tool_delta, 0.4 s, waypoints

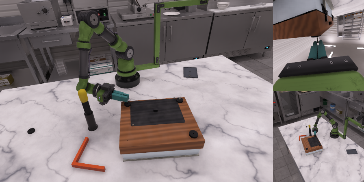R -75 455 586, 95 12 -30, 30 0 95, 6. Camera 592, -3 58 81, 100 5 0

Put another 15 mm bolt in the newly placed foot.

R504500501500500497497
